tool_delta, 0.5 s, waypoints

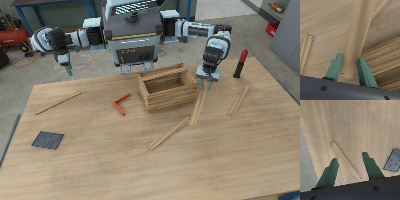R -483 664 875, -1 100 0, 30 1 -96, 52. L 269 736 777, 0 100 0, -92 0 40, 33. Base. Camera 931, -3 73 69, 100 4 0

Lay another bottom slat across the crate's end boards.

R500500500500499500500 L442592476500499572467 B500500500
